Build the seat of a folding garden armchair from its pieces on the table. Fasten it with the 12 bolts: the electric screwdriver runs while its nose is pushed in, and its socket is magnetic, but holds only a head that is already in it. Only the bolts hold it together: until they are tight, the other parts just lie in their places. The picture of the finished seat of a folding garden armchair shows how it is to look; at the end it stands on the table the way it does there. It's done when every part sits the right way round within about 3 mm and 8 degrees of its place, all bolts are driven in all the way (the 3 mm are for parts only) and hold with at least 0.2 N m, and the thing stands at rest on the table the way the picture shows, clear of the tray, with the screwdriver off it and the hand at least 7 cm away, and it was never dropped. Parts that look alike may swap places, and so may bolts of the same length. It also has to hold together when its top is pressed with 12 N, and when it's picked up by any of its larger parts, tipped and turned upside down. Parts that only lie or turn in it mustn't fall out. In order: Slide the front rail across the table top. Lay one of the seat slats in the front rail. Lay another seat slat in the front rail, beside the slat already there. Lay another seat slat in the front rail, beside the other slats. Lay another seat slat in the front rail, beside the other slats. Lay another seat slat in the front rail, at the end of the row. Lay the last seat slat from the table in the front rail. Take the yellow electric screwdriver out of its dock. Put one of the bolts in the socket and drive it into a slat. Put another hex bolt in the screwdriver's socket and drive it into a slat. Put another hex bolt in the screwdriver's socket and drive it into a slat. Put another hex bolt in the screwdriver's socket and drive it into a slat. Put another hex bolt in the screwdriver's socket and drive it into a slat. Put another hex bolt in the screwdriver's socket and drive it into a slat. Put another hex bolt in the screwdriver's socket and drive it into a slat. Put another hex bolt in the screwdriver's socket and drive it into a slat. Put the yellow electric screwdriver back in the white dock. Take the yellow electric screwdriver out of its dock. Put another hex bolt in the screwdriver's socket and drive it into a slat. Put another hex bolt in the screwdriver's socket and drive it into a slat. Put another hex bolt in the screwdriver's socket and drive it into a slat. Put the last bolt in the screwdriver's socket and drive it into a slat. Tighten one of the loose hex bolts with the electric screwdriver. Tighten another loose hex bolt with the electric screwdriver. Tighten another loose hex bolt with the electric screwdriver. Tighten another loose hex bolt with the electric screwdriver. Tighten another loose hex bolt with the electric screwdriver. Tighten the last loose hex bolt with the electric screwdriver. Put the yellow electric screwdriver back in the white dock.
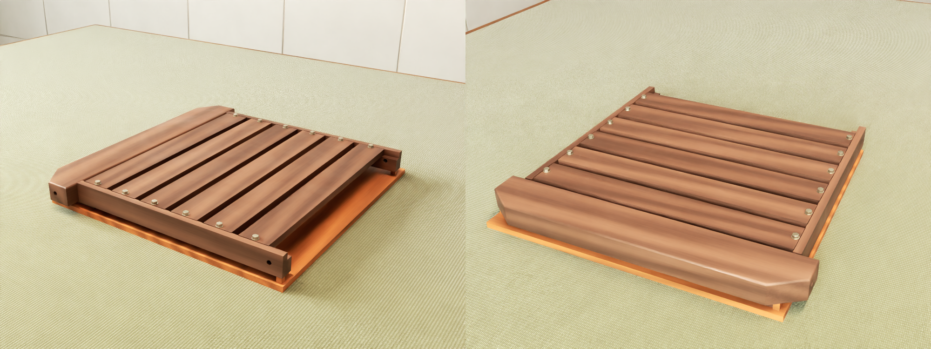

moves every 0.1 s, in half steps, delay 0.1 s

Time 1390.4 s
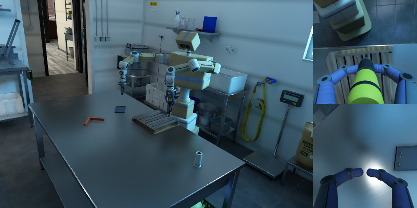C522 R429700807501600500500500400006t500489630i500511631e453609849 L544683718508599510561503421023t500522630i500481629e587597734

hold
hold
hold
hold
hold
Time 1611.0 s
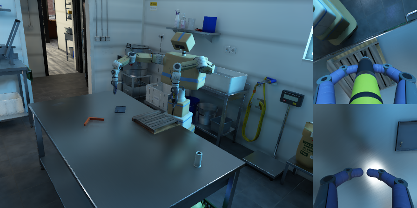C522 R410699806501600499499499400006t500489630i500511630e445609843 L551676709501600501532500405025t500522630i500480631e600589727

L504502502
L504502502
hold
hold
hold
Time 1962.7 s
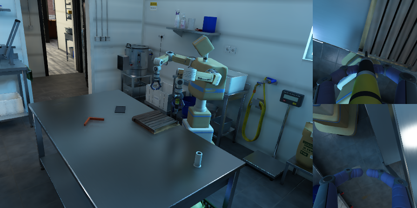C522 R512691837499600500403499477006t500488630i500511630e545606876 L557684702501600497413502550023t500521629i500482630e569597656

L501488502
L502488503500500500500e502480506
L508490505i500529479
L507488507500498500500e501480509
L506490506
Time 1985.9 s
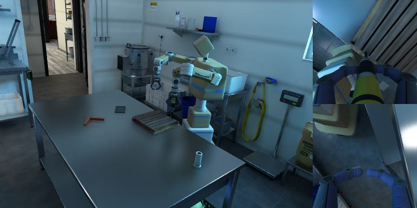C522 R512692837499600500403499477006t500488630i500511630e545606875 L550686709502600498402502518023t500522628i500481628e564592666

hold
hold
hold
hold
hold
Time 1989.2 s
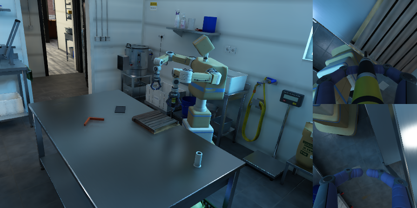C522 R512691837499600500403499477006t500488630i500511630e545605875 L550686710502600498402502518023t500522628i500482628e563604663

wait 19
L505514497
L505508497500494500500
L505500497501490502500e502494499
L505494497501490502500
L505490497501492502500e503480501
Re499508498 L504494500500498500500i500528482
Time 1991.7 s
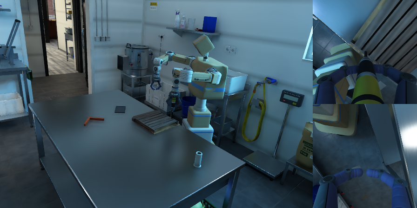C522 R512692837499600500403499477006t500488630i500511630e545605875 L551685709501600499401501512023t500522629i500482629e563602662

L503496501500504500500e503484505
L502494499500498500500t500481489i500529480
L502492499501492502500e503478505
L503492501500498500500
L503488501500508500500e502480506
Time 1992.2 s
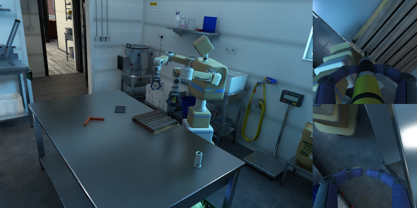C522 R512691837499600500403499477006t500488630i500511630e545606876 L551684709501600499400501509022t500522629i500482630e564598662

L503486501500504500500
L504486502e503480505
L503488505500496500500
L504488507e500480512
hold
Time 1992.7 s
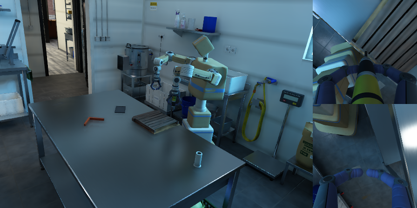C522 R512691837499600500403499477006t500488630i500511630e545606876 L551682710501600499401501511022t500522629i500482630e565593664

L503494501
hold
hold
hold
hold
hold
hold
hold
hold
hold
hold
hold
hold
hold
Li500529479
hold
hold
hold
hold
hold
hold
hold
hold
hold
hold
hold
hold
hold
hold
hold
hold
hold
hold
Lt500481489
hold
hold
hold
hold
hold
hold
Li500529478
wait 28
Lt500481490
hold
hold
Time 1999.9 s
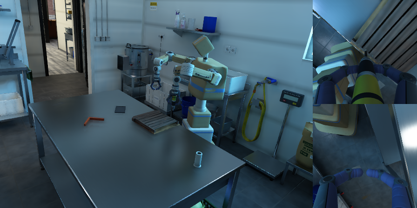C522 R512692837499600500403499477006t500488630i500511630e545606876 L551682711501600499401501511022t500522629i500482630e565592664

Lt500481489
hold
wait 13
L501496502501506502500
L496494505501516502500e500484512
L491492508500524500500
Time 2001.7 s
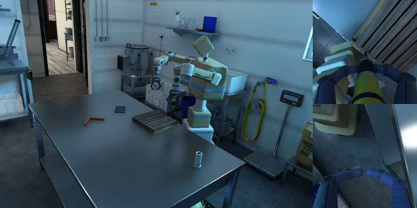C522 R512692837499600500403499477006t500488630i500511630e545606876 L551682711501600500401501514022t500522630i500482630e565592664

L488492510498530501500e497484521
L487492513501536502500
L487492513501536502500
L488490510501532502500
L493492507500524500500
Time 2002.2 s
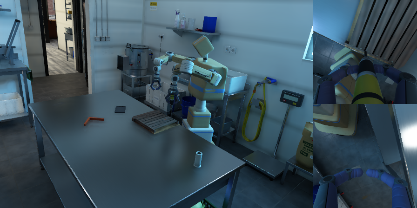C522 R512691837499600500403499477006t500488630i500511630e545606876 L547681714500600499409500541022t500522630i500482630e564588669

L494492506500516500500
L496494505
L498494504
L498494504
L498494504
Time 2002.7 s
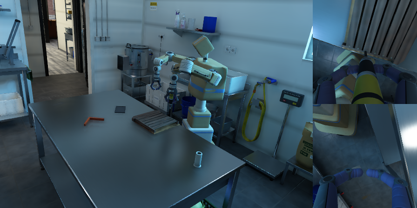C522 R512692837499600500403499477006t500488630i500511630e545606876 L545680716500600499413501550022t500522630i500482630e564587671

L498494504
hold
hold
hold
hold
hold
Li500529477
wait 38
L502498499
L502504499
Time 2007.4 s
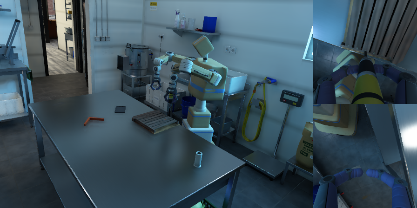C522 R512692837499600500403499477006t500488630i500511630e545606876 L544679717500600499413501550022t500522630i500482630e563587672

L503508501
L503508501
L502508499
L502508499
L502506499
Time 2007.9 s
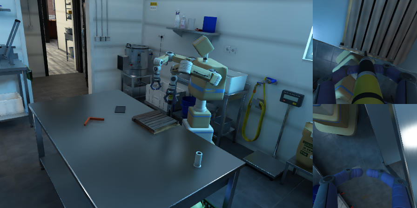C522 R512692837499600500403499477006t500488630i500511630e545606876 L544682717500600499413501550022t500522630i500482630e562589672

L502504499
hold
L503498501
hold
L503496498
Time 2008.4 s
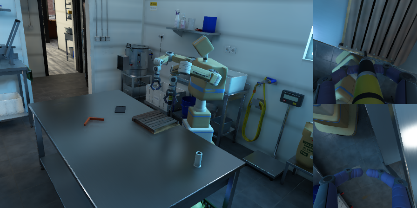C522 R512692837499600500403499477006t500488630i500511630e545606876 L544684717500600499413501550023t500522630i500482629e562590672

hold
L505496497
hold
L503496501
hold
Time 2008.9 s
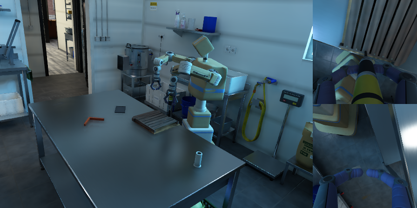C522 R512692837499600500403499477006t500488630i500511630e545606876 L544684717500600499413500550022t500522630i500482630e562590672

L500498500
L501498497
L502496496
L505494497
L504494500
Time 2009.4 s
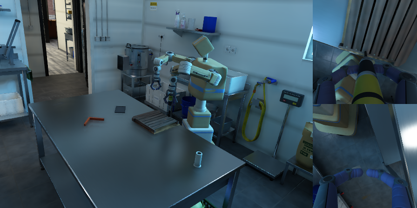C522 R512692837499600500403499477006t500488630i500511630e545606876 L544684716500600499413501550022t500522630i500482630e562590672

hold
L503496501
L502496499
hold
hold
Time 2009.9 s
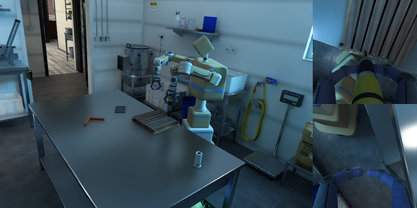C522 R512691837499600500403499477006t500488630i500511630e545606876 L544684717500600499413500550023t500522630i500482630e562591672

hold
hold
hold
hold
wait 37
L502502499
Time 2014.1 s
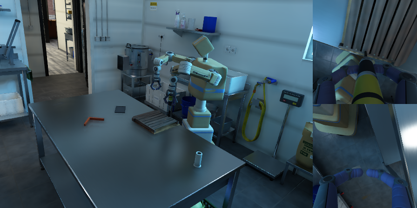C522 R512692837499600500403499477006t500488630i500511630e545606876 L544684717500600499413501550022t500522630i500482630e562591672

L502510499
L503516498t500481490i500529478
L503518498
L503514498
L505516497t500480489i500528483
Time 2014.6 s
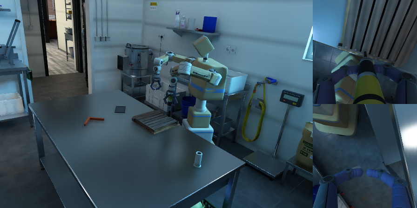C522 R512691837499600500403499477006t500488630i500511630e545606876 L544686717500600499413500550023t500522629i500482628e561592672

hold
L505516497
hold
hold
hold
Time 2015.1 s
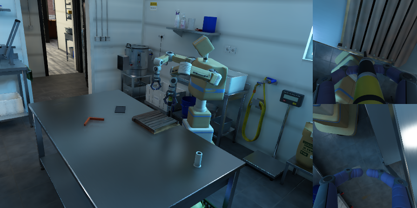C522 R512692837499600500403499477006t500488630i500511630e545606876 L544686717500600499413500550023t500522629i500482628e561592672

hold
hold
hold
L503516498
hold
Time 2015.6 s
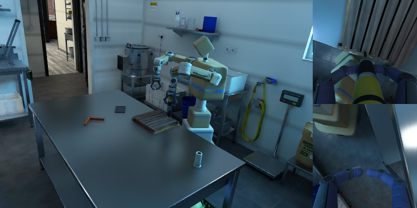C522 R512692837499600500403499477006t500488630i500511630e545606876 L544686717500600499413500549023t500522629i500482628e561592672

hold
hold
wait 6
Le488572484
hold
Lt500481489
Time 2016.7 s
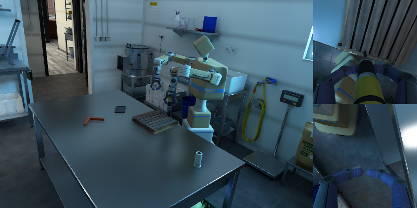C522 R512691837499600500403499477006t500488630i500511630e545606875 L544686717500600500413500550023t500522629i500482628e560596671

hold
hold
hold
hold
hold
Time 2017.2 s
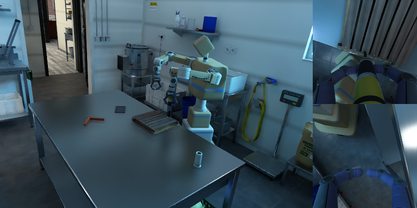C522 R512692837499600500403499477006t500488630i500511630e545606875 L544686717500600499413500550023t500522629i500482628e560600670

hold
hold
hold
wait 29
L504510495500498500500
L505502497501492502500e503496498
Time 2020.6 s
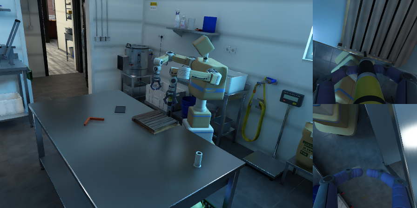C522 R512691837499600500403499477006t500488630i500511630e545606875 L544686717500600499413500550023t500522629i500482628e560600670

L505496497502490503500
L505490497501492502500i500528482e504482500
L503488498
L502494499500502500500e500482504
L503492501501500502500i500529481
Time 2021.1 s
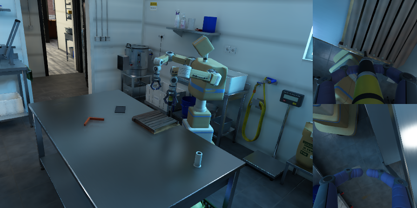C522 R512691837499600500403499477006t500488630i500511630e545606876 L544685716499600500411499545023t500522629i500482629e561596670

L502490499501494502500e502482503
L503490501501496502500
L502488499501504502500i500529480e504482507
L504492500
L504490500500500500500e504482507
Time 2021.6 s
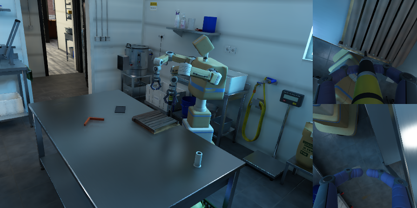C522 R512691837499600500403499477006t500488630i500511630e545606876 L544684717498600501410498544023t500522630i500482630e562592670

L507488503
L506488506500498500500
L506490506
Li500529479
hold
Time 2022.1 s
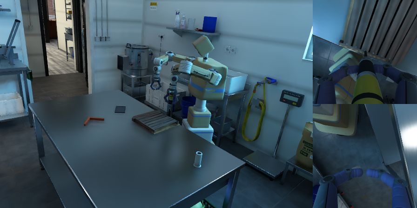C522 R512691837499600500403499477006t500488630i500511630e545606876 L545682718498600500410498544023t500522630i500482630e562589672

hold
hold
hold
hold
hold
hold
hold
hold
hold
hold
hold
hold
hold
hold
hold
hold
hold
hold
Lt500481489
hold
hold
hold
hold
Li500529478
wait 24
Li500529477
hold
hold
hold
hold
hold
hold
hold
hold
hold
hold
hold
Lt500481490
hold
hold
Lt500481489
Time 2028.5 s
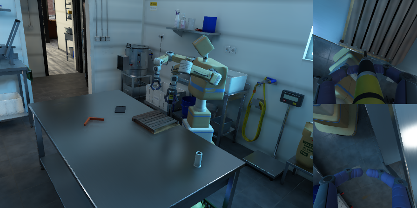C522 R512692837499600500403499477006t500488630i500511630e545606876 L545682718499600501410498544023t500522630i500482630e562589671

hold
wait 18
L498494504500496500500
L484488515499488498500
L475484523499484498500
L476486522500484500500
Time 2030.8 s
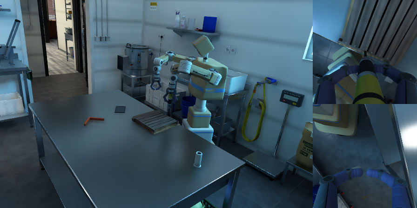C522 R512691837499600500403499477006t500488630i500511630e545606876 L542681720499600500408499539023t500522630i500482630e562589673

L484490515500488500500
L491492508
L495494503
L498494501
L498496501t500481490
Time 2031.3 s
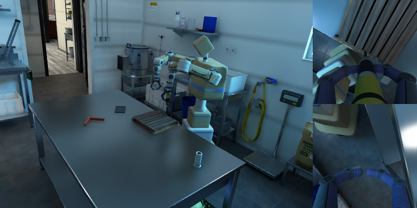C522 R512692837499600500403499477006t500488630i500511630e545606876 L539679723500600500406500533023t500522630i500482630e560588678

L498494504
hold
hold
L502496499
hold
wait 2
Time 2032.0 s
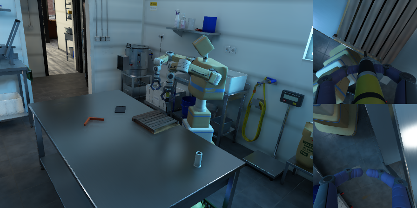C522 R512692837499600500403499477006t500488630i500511630e545606876 L538679724500600500406500533023t500522630i500482630e560588679

hold
Li500529476
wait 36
L503498498
L502502499
L502508499
L502510499
L502510499
L502508499
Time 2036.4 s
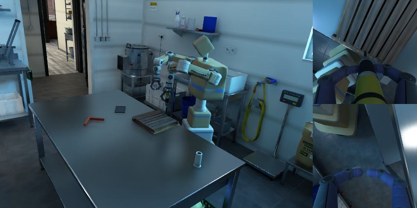C522 R512692837499600500403499477006t500488630i500511630e545606876 L538681724500600500406500533023t500522630i500482630e559590679

L503506501499500503500
L504502500
L503500498
L503498498
L503498498
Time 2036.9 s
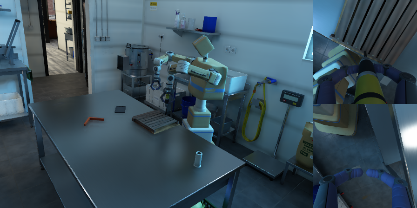C522 R512692837499600500403499477006t500488630i500511630e545606876 L538683724499600499406499533023t500522630i500482629e559591680

hold
L502496496
L505496497501500502500
hold
L504496500
hold
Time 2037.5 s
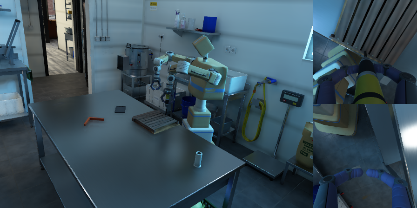C522 R512692837499600500403499477006t500488630i500511630e545606876 L538684724498600500406498533023t500522630i500482630e559591679

L502496499
L501496497
L502498496
L505498497
hold
L504494500
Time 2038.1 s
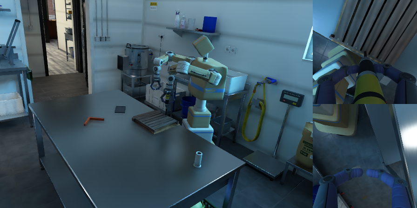C522 R512692837499600500403499477006t500488630i500511630e545606876 L538684724498600500406498533023t500522630i500482630e559592679

L503496501
hold
hold
hold
hold
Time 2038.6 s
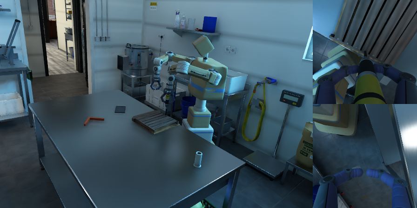C522 R512692837499600500403499477006t500488630i500511630e545606876 L538684724498600500406498533023t500522630i500482629e559592679

hold
hold
hold
hold
hold
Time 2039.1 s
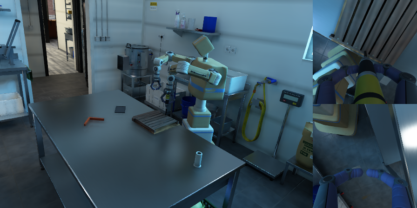C522 R512692837499600500403499477006t500488630i500511630e545606876 L538684724498600500406498533023t500522630i500482629e559592679

hold
hold
hold
hold
hold
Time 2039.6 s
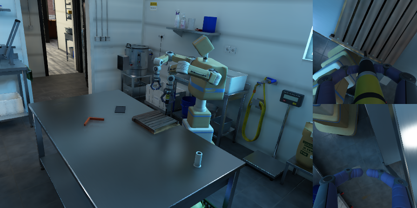C522 R512692837499600500403499477006t500488630i500511630e545606876 L538684724498600500406498533023t500522630i500482629e559592679

hold
hold
hold
hold
hold
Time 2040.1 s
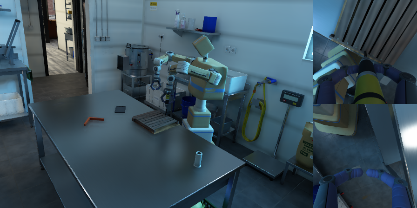C522 R512692837499600500403499477006t500488630i500511630e545606876 L538684724498600500406498533023t500522630i500482629e559592679

hold
hold
hold
hold
hold
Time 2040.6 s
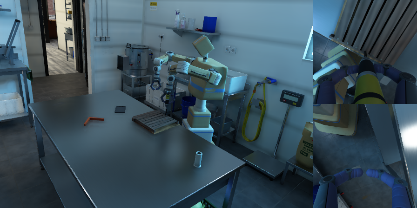C522 R512692837499600500403499477006t500488630i500511630e545606876 L538684724498600500406498533023t500522630i500482629e559592679

hold
hold
hold
hold
hold
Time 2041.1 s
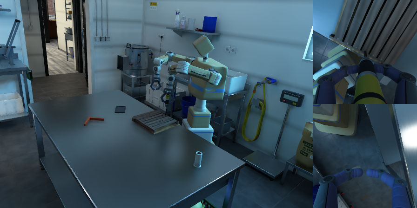C522 R512692837499600500403499477006t500488630i500511630e545606876 L538684724498600500406498533023t500522630i500482629e559592679

hold
hold
hold
hold
hold
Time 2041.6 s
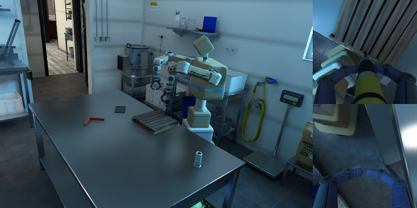C522 R512692837499600500403499477006t500488630i500511630e545606876 L538684724498600500406498533023t500522630i500482629e559592679

hold
hold
hold
hold
hold
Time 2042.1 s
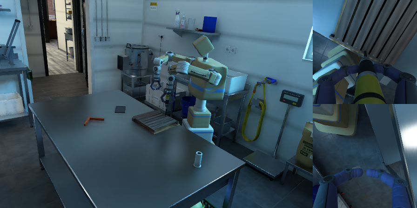C522 R512692837499600500403499477006t500488630i500511630e545606876 L538684724498600500406498533023t500522630i500482629e559592679

hold
hold
hold
hold
hold
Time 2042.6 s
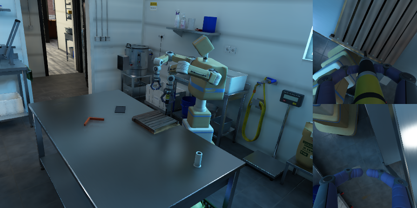C522 R512692837499600500403499477006t500488630i500511630e545606876 L538684724498600500406498533023t500522630i500482629e559592679

L503500498
L503508498
L503516498i500529477
L503518498
L503516498
